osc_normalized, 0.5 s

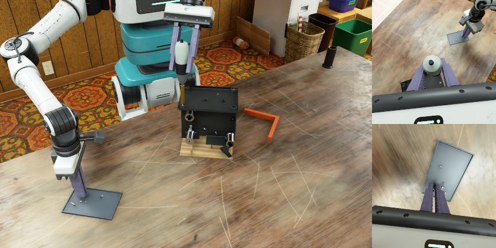R 521 -406 24, 0 0 -100, 94 -35 0, 6. L 467 -71 330, 46 -36 -81, -62 -78 0, 37. Base. Camera 1245 -359 798, -73 28 -63, 37 93 -1

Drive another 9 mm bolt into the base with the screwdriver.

[-0.003, 0.038, -0.044, -0.003, -0.002, -0.159, 0.67, 0.000, 0.000, -0.003, 0.002, 0.005, 0.001, 0.58, 0.000, 0.000, 0.000]
